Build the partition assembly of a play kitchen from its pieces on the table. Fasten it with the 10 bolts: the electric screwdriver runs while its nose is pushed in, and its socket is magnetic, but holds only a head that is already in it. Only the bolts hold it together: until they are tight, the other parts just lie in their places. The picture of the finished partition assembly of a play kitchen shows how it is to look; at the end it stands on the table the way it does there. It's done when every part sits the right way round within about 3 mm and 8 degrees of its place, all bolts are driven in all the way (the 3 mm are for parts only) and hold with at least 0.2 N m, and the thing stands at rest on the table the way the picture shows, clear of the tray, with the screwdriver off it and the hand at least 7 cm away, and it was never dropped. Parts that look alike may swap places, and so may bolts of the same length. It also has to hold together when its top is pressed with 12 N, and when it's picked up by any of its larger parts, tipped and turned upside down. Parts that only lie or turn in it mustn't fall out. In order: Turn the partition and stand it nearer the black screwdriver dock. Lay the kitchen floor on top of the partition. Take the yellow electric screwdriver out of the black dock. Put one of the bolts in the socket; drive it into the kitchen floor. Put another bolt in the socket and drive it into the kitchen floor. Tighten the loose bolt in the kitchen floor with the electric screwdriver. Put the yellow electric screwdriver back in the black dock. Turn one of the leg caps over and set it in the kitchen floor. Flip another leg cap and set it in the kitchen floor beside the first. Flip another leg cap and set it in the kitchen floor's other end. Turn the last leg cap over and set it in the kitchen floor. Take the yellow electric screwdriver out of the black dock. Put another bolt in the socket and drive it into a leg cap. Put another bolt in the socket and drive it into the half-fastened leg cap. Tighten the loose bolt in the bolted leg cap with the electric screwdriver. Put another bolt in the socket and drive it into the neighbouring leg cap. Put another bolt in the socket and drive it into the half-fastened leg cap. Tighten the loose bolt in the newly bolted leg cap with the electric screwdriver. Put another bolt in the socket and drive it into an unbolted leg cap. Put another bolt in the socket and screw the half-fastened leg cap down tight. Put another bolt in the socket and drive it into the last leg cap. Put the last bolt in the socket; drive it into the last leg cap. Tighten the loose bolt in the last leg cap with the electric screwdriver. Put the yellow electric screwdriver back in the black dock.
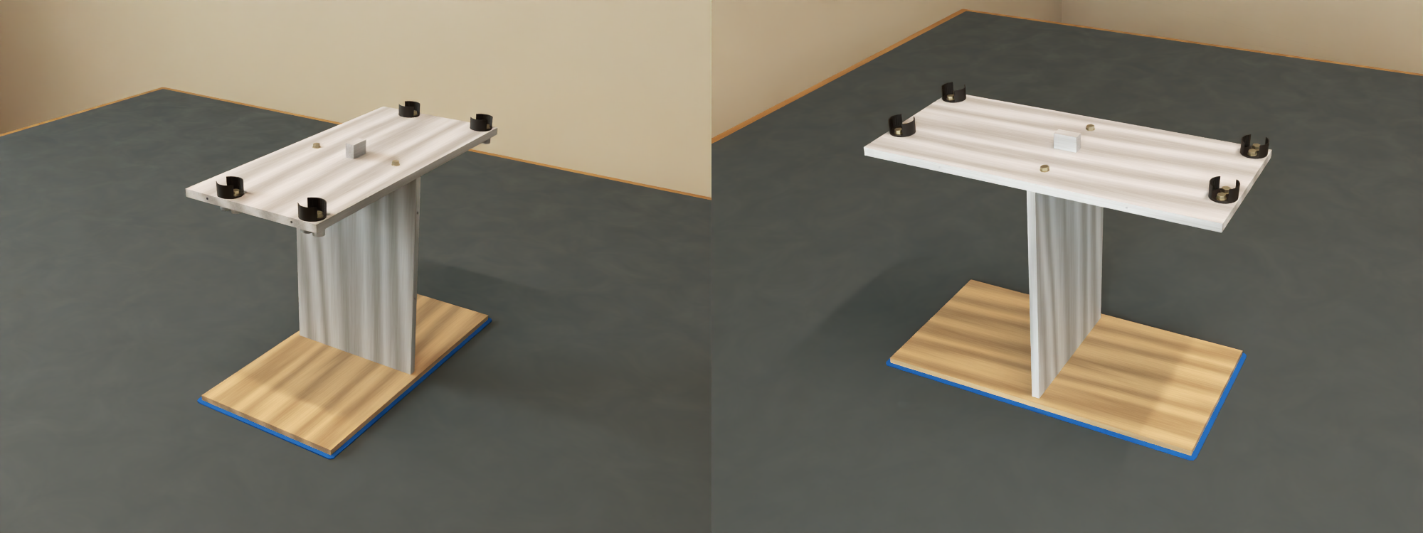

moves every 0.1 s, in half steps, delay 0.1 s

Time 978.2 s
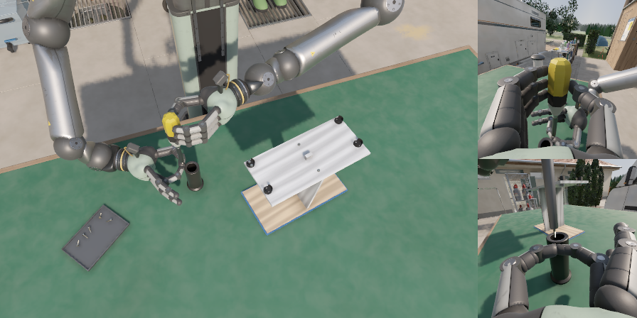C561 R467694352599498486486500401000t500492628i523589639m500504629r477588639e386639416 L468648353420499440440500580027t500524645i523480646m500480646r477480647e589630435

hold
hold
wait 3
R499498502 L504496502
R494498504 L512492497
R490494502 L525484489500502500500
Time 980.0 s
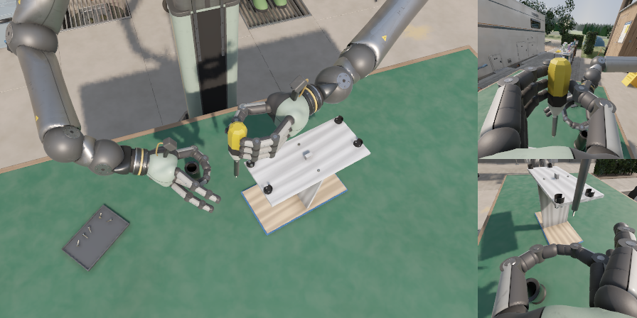C561 R488673339591541508514489402000t500492628i523589639m500504629r477588639e386632400 L505629333418500443443499582027t500524644i523480646m500480646r477480647e608611435

R561474474489486530500 L568472464498502499500
R547486483490490522500e541472435 L556482472
R529498493494494513500 L538494484
R513506499e514486478 L523502493
R507508505 L509506500
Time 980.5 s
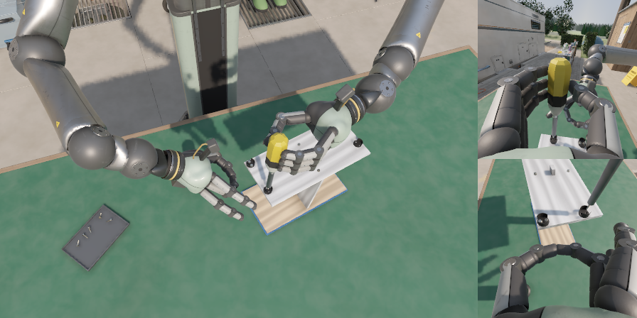C561 R501670333579560514527486405000t500492628i523589639m500504629r477588639e398625380 L521625325417499444444500583027t500524644i523480646m500480646r477480647e612604435

R501506503500500500500 L502504501
L499504502
L499500502
hold
hold
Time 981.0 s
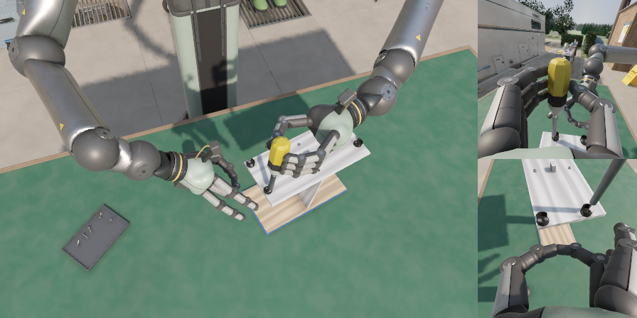C561 R501671333579560514527486405000t500492628i523589639m500504629r477588639e398625380 L521626324417499444444500583027t500524644i523480646m500480646r477480647e612605435

hold
hold
hold
hold
hold
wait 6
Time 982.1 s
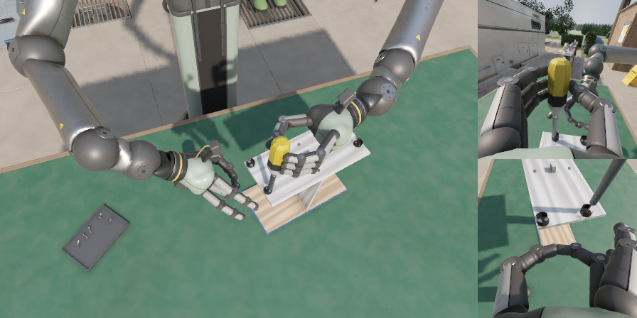C561 R501671333579560514527486405000t500492628i523589639m500504629r477588639e398625380 L521626324417499444444500583027t500524644i523480646m500480646r477480647e612605435

hold
hold
hold
hold
hold
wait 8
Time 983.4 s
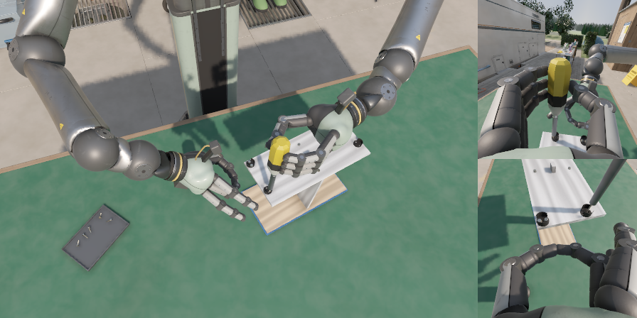C561 R501671333579560514527486405000t500492628i523589639m500504629r477588639e398625380 L521626324417499444444500583027t500524644i523480646m500480646r477480647e612605435

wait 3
L497496503
hold
L497498503
L499502502
L501502503
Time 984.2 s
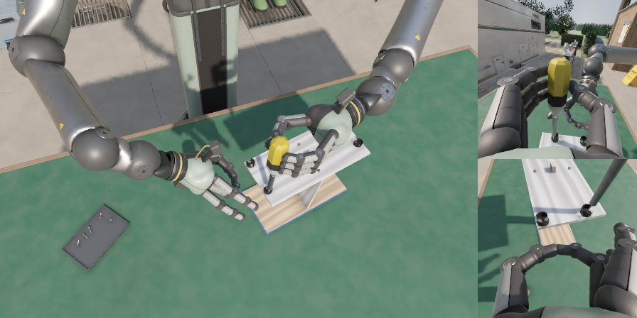C561 R501671333579560514527486405000t500492628i523589639m500504629r477588639e398625380 L520626324417499444444500583027t500524644i523480646m500480646r477480647e611605435

L501502503
L501502503
hold
L498500504
hold
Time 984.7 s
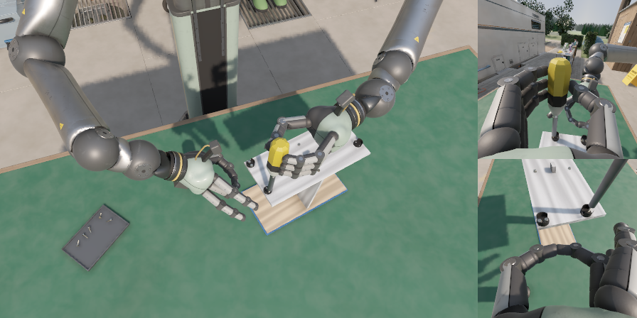C561 R501671333579560514527486405000t500492628i523589639m500504629r477588639e398625380 L521627324417499444444500583027t500524644i523479646m500480646r477480647e611605435

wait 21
L501496503
L501492503
L499490502
hold
L499496502i500514495
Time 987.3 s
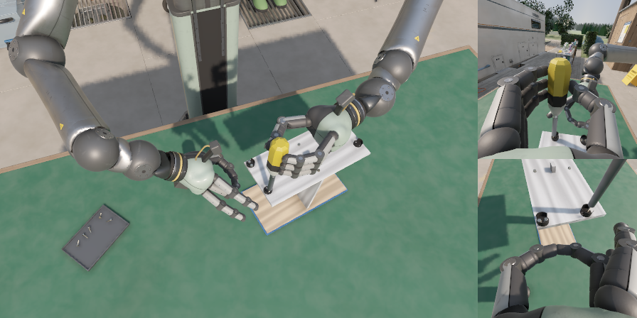C561 R501671333579560514527486405000t500492628i523589639m500504629r477588639e398625380 L520627324417500444444500583027t500524644i523479646m500480646r477480647e611605435

hold
L501500503
L501502503
L498502504
L498498504
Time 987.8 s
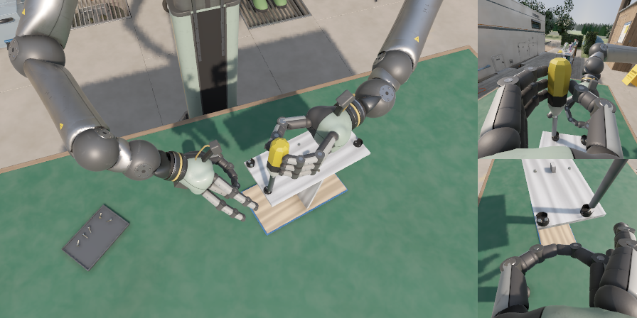C561 R501671333579560514527486405000t500492628i523589639m500504629r477588639e398625380 L521627324417499444444500583027t500524644i523480646m500480646r477480647e611605435

hold
hold
R501498503
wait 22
L499498502
L499500502
L501502503
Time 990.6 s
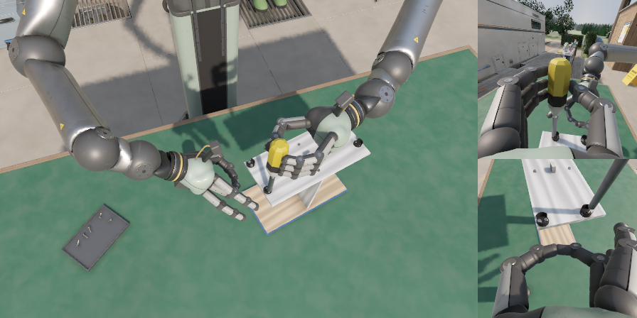C561 R501671333579560514527486405000t500492628i523589639m500504629r477588639e398625380 L520628324417499444444500583027t500524644i523480646m500480646r477480647e611606434

L501502503
L499502502
L499502502
L500502504
L500500504
